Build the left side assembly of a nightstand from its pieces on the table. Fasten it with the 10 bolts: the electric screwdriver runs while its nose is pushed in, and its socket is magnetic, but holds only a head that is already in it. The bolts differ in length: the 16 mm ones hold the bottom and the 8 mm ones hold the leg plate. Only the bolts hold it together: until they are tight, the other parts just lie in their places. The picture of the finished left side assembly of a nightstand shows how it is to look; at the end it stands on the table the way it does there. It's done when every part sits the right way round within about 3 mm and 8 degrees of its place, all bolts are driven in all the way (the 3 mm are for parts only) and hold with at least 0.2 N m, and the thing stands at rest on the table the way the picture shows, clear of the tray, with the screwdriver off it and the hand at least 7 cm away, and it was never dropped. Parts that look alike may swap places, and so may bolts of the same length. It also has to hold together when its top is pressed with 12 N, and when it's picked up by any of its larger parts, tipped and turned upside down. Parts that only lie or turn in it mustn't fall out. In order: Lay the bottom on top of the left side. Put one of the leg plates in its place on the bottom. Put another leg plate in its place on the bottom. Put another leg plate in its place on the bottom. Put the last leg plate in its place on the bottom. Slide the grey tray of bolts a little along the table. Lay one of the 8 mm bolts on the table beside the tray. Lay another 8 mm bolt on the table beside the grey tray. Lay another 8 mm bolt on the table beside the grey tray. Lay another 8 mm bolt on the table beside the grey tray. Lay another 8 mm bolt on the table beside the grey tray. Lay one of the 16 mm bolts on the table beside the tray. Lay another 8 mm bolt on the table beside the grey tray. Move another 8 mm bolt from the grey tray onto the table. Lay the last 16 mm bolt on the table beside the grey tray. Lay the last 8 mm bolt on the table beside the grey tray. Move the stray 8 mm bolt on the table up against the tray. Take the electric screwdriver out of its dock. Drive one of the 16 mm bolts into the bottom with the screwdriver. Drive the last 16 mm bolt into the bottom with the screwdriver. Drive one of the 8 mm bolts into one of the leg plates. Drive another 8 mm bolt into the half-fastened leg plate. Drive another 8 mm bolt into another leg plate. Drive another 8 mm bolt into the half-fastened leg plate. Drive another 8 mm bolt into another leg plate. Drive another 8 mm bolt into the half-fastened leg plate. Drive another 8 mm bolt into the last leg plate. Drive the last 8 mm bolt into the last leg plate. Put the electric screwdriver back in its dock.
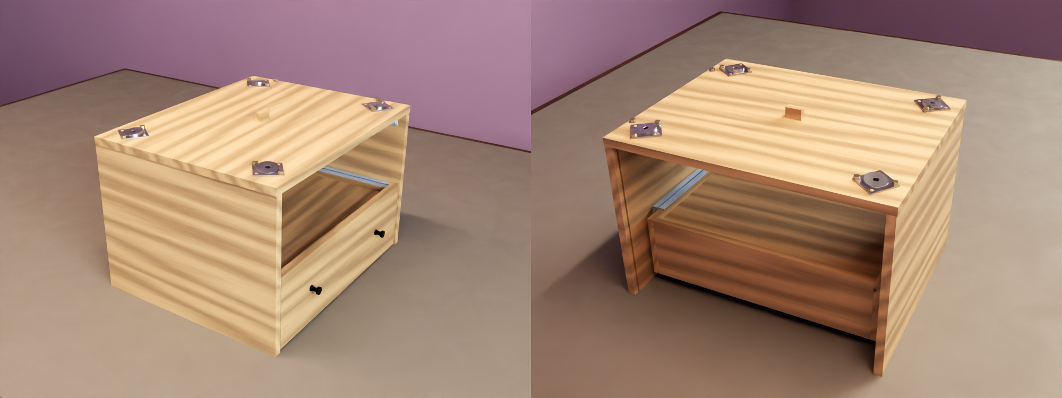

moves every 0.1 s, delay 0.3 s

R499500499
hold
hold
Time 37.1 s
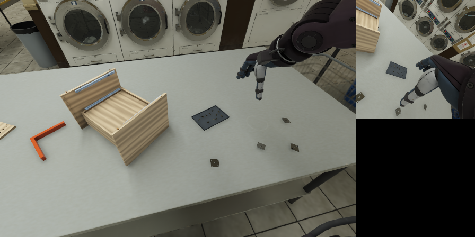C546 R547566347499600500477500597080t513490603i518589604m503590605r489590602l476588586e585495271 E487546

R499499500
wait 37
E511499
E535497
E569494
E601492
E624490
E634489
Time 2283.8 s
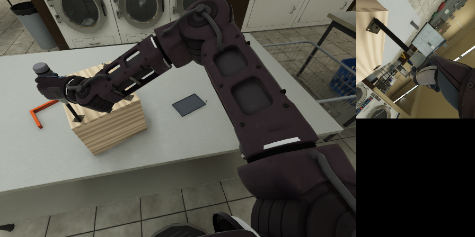C551 R415573347457510590411513456000t529553586i516530559m505529559r493525555l482525553e513532327 E474551

hold
hold
hold
Ri501509487
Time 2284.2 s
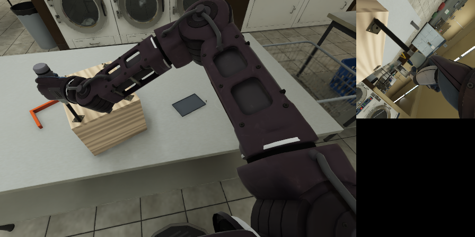C551 R415573347457510590411513456000t530553586i517530559m505529559r493525555l482525553e512532327 E474551

R500504498
hold
hold
R499503498
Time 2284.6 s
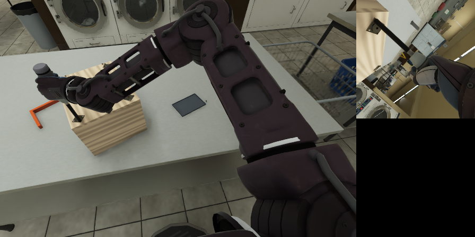C551 R415573347457510590411513456000t530553586i517530559m505529559r493525555l482525553e512532327 E474551

hold
R499504498m499509491
hold
Rr498510491
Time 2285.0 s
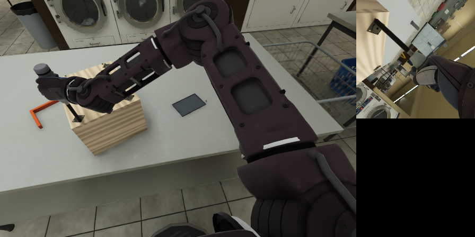C551 R415573347457510590411513456000t530553586i517530559m505529559r493525555l482525553e513533327 E474551

hold
hold
R499504498
hold
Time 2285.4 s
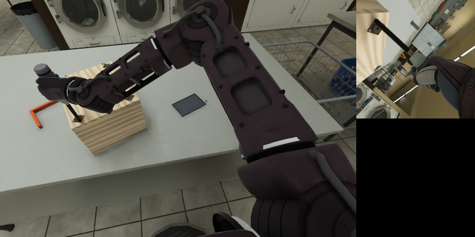C551 R415574347457510590411513456000t530553586i517530559m504529559r492525555l482525553e512533327 E474551

Rr499510491
Ri501509487m500509491
Rl500508486
hold
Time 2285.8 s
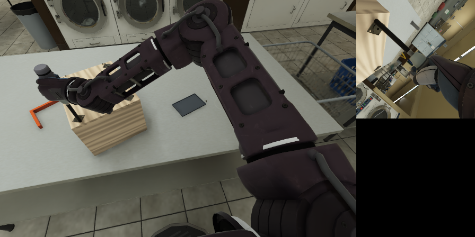C551 R415574347457510590411513456000t530553586i517530559m504529559r492525555l482525553e512533327 E474551

hold
Rr500510490
Re526598511
R499502498
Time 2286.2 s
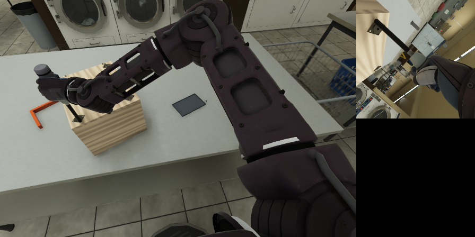C551 R415574347457510590411513456000t530553586i517530559m504529559r492526555l482525553e512533327 E474551

R504497503m501510491
R501492499
R500489495
R502484494
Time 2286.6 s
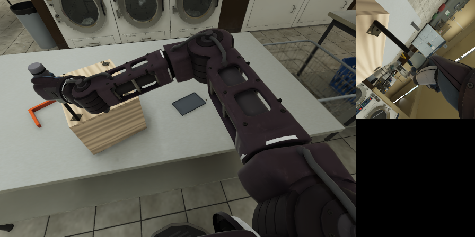C551 R414571346456511589412515455000t530553586i516530559m504528559r493526555l482525553e517549330 E474551

R503489496
hold
Rr498510490
R499499498m499509491
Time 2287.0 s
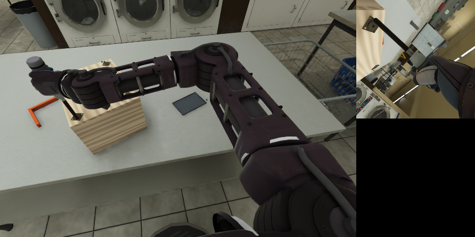C551 R415567346457510590411514456000t530553586i517530559m505529559r493526555l482524553e519551330 E474551

hold
hold
Rl500509486
hold
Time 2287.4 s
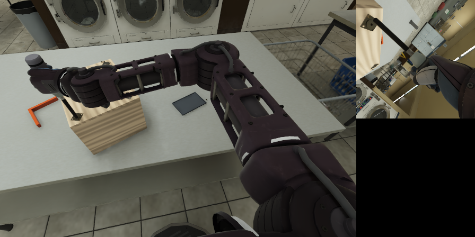C551 R415567346457510590411513456000t530553586i517530559m505529559r492525555l482524553e519551330 E474551

hold
hold
hold
hold
Rr499510491
Rl501509486
Rm500510492
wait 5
Rm500509491
hold
Ri500509486
Rl500509487
hold
hold
hold
hold
Ri501509486
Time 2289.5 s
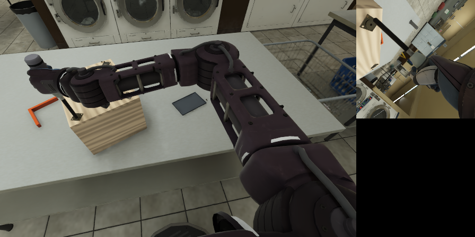C551 R415566346457510590411513456000t530553586i517530559m505529559r492526555l482525554e519551330 E474551

hold
hold
Rl499509486
hold
Rm499509491
hold
hold
hold
Ri502509487
Rl500509486
hold
hold
hold
Rm500509491
hold
Ri501509487
hold
hold
hold
Rl501509486
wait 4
Rm500510492l500509486
hold
R500494498
R500485498
R500483498
R500489498m500509491
hold
R499499499
hold
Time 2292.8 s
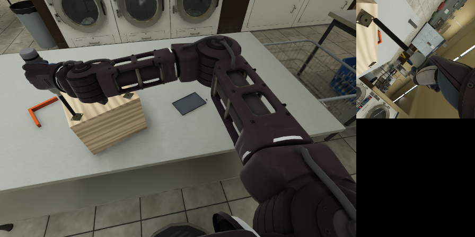C551 R415562346457510590411513456000t530553586i517530559m505529559r492526555l482525554e519548330 E474551

hold
Ri500509487r500510490
R500495498
R500489498r499510490l499508486e500488500
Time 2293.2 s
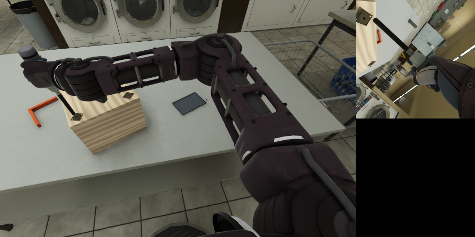C551 R415562346457510590411513456000t530553586i517530559m505529559r492526555l482525554e519547330 E474551

R500484499i501509487
R500485498
R500492498
R499496499l500509486
hold
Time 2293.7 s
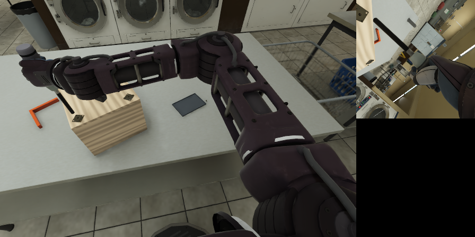C551 R415560346457510590411513456000t529553586i516530559m505529559r493526555l481525553e519546330 E474551

hold
hold
hold
hold
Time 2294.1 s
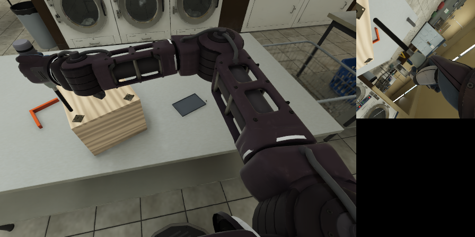C551 R415558346457510590411513456000t529553586i516530559m505529559r493526555l482525553e519544330 E474551

Rl501509486 B502496503
B506487510
B511475519
B517464527
B522454534
B525448539
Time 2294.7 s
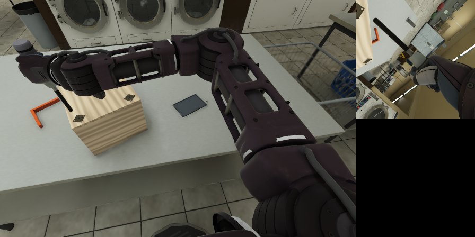C551 R415558346457510590411514456000t529553586i516530559m505529559r493526555l482525553e520545331 E474551

B526446542
Rr498510491 B526447541
Rl500509486 B524450538
Ri502509487 B521457534
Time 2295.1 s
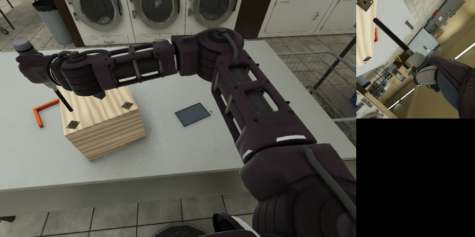C551 R415558346457510590411513456000t529553586i516530559m505529559r493526555l482525553e519545330 E474551

B517465528
B511476518
B505488509
Ri501509487
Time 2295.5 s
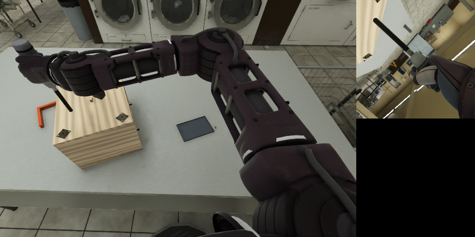C551 R415558346457510590411513456000t529553586i517530559m505529559r492526555l482525554e519544330 E474551

hold
Rm499509491
R502500501
Rr499510490
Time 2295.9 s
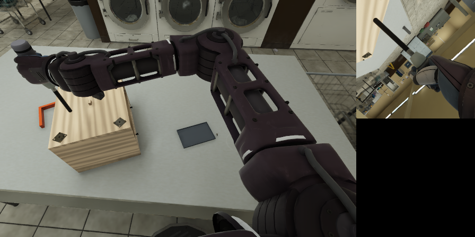C551 R415558345457510590411513456000t530553586i517530559m505529559r492526555l482525554e518544329 E474551

hold
Rl499508486
hold
hold
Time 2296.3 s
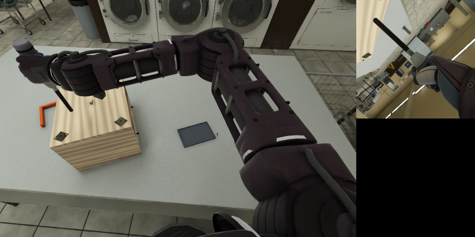C551 R415558346457510590411513456000t530553586i517530559m504529559r492526555l482525554e519545330 E474551

Rm500509491
Rl500509486
hold
Ri501509487
hold
Rl501509486
hold
hold
Rr499510491
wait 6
Rl500509486
hold
hold
hold
Rm500510492
hold
hold
hold
hold
Rm500509491
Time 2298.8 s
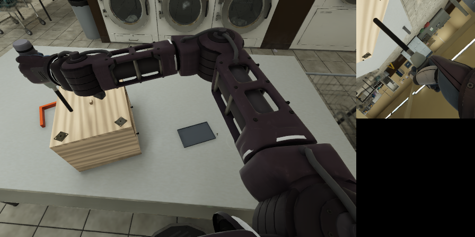C551 R415558346457510590411513456000t530553586i517530559m505529559r492526555l481524553e519545330 E474551

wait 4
Rl499508486
hold
hold
hold
Rl500509486
hold
Ri500509487
hold
hold
Ri501509487l501509486
hold
R503500498
R520502500500499503500
R539505502500498506500
R550506502500497508500
R551505501500497508500
R549506501500498508500
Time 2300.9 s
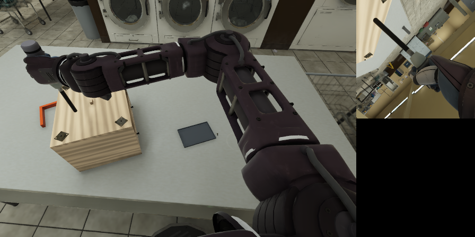C551 R421559346456509589411511455000t529553586i516530559m505529559r492526555l482525553e524546331 E474551

R548507501500498508500
R548508502500497507500
R548507502500497507500e554517479
R548506502500498508500l500509486
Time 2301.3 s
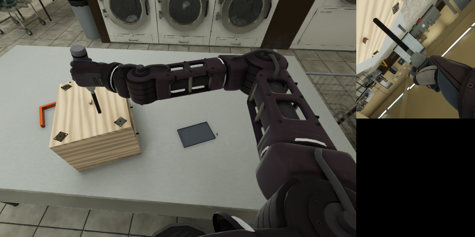C551 R441562347452503588412500452000t529553586i516530559m505529559r492526555l482525553e546556330 E474551

R547506502500498508500
R544507502500498507500
R541508501500498507500e537518465
R539511501500500506500
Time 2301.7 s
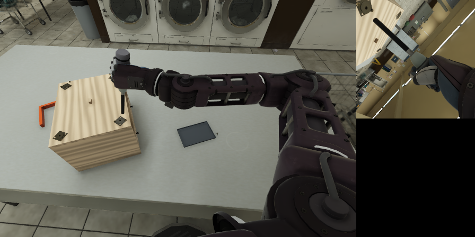C551 R462564348448498586415491449000t529553586i516530559m505529559r492526555l482525554e568563322 E474551

R537515501498503505500i502509487m499509491e527520464
R536517501497505505500r499510490
R533516501497506505500e517528462
R533517502496506505500i501509487e512531460
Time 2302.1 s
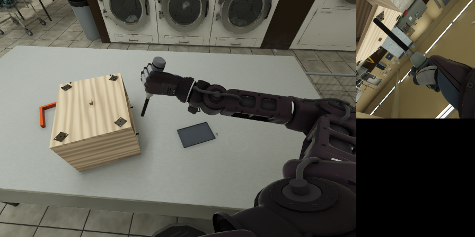C551 R479569349448493585417483447000t529553586i516530559m505529559r492526555l482525554e584572308 E474551

R535519504496507504500
R538522505495510504500l499508486e521487476
R539522505495513502500e518490475
R539523507494517498500
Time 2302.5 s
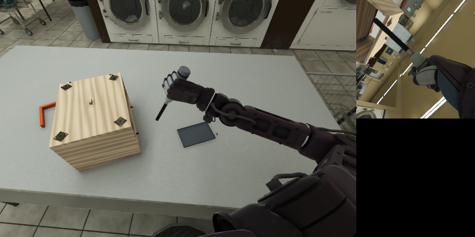C551 R493575350454494589415474455000t530553586i517530559m504529559r493525555l482525554e591583292 E474551

R538524508492521494500
R537525508491523493500l500509486
R536527508492523492500
R535526508493524491500m500509491
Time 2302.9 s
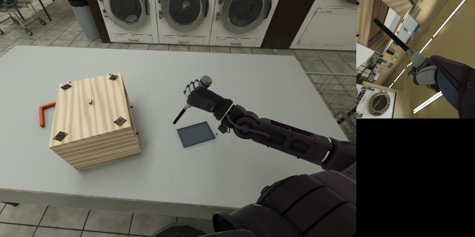C551 R510585353473501596408471474000t530553586i517530559m504529559r493525555l481524553e598580281 E474551

R533524509493526490500
R531524509494528488500
R529524509495528487500r499510491l501509486
R527524509495528487500m500510492
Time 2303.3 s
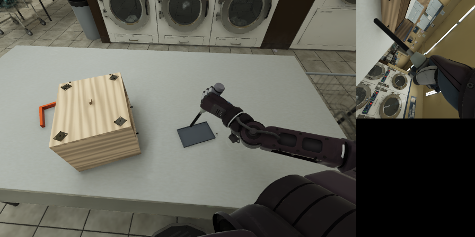C551 R526595357505512599402481508000t530553586i517530559m504529559r493525555l482524553e602573280 E474551

R526524509494528487500
R524524509494528487500
R519523507495523489500
R513521505497514494500
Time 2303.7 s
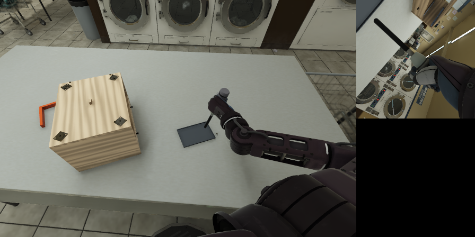C551 R540605361546513588411500546000t530553586i517530559m505529559r493526555l482525553e599578282 E474551

R507518502499506498500
R503516500
R500513499499501500500
hold
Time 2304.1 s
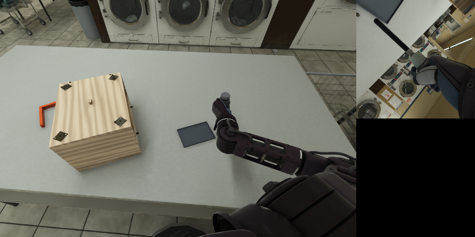C551 R549614363569510572427513568000t530553586i517530559m505529559r493526555l482525553e591591282 E474551

hold
hold
hold
hold
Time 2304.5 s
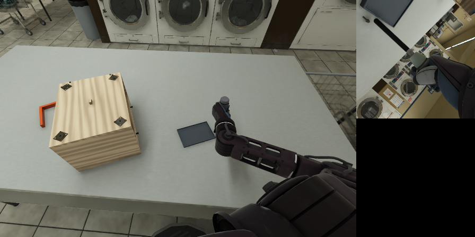C551 R549619363570510571428513569000t530553586i517530559m505529559r493526555l482525553e589595281 E474551

Rm500509491
hold
Rl500509486
hold
hold
Rr498510491
hold
hold
hold
hold
Rr499510491
hold
hold
Ri500509487
hold
hold
hold
hold
hold
Ri501509487
hold
Rl499508486
hold
hold
hold
Rm499510492
hold
Rl501509486
hold
hold
hold
hold
Ri502509487m500509491
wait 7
Ri501509488m500510492
hold
hold
hold
hold
hold
R499500499
R500501499i500509487m500509491
R502502499499500501500
hold
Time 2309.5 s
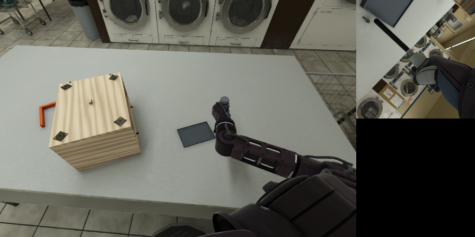C551 R549619363570510571428513568000t530553586i517530559m505529559r492526555l482525553e589594281 E474551

Ri501509487
hold
hold
hold
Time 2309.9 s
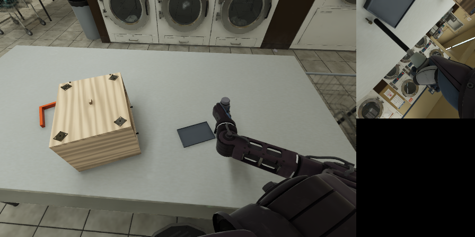C551 R550620363570511571428513568000t529553586i516530559m505529559r492526555l482525553e590594281 E474551

hold
R499500499
hold
R499501499
R499501500r499510490
R499502500
hold
R499501499
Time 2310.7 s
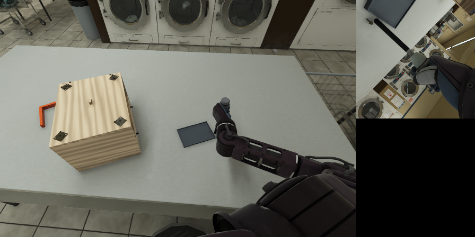C551 R550620363570511571428513568000t529553586i516530559m505529559r492526555l482525553e590594281 E474551

R499501499
R499501499
R499501500
R499501500
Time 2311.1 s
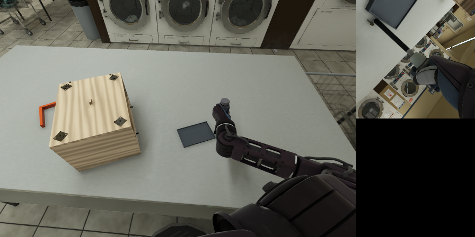C551 R550621363570511571428513568000t529553586i516530559m505529559r493525555l482525553e590595280 E474551

R499501500r499510491
R499501499
R499499499
hold
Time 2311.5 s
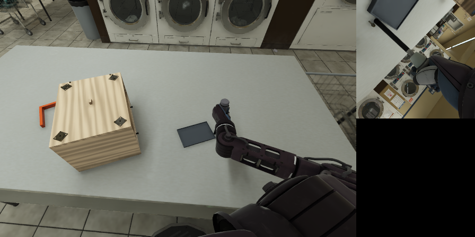C551 R550622363570511571428513568000t529553586i516530559m505529559r493525555l482525553e589595280 E474551

hold
hold
hold
Ri502509487
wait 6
Ri501509486
R499499499500500499500
R500498499
R501499500
hold
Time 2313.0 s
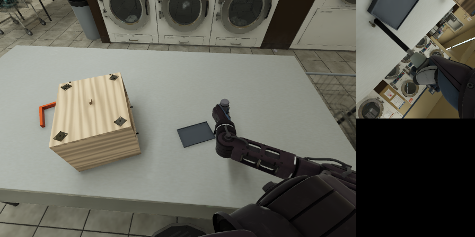C551 R550622363570511571428513568000t530553586i517530559m505529559r493526555l482525553e589595280 E474551

R501500500
R501499500r498510491
R501499500i500509487
R501499500
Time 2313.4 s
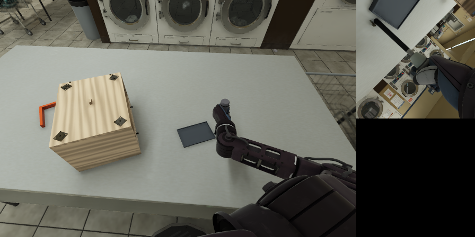C551 R550622363570510571428514568000t530553586i517530559m505529559r493526555l482525553e589595280 E474551

R501499500
hold
R500499500
R501499500
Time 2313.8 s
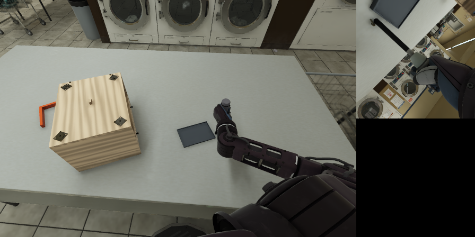C551 R551622363570510571428514568000t530553586i516530559m505529559r492526555l482525553e590594280 E474551

hold
R501499499i501509487
R501499499r499510491
R500499500
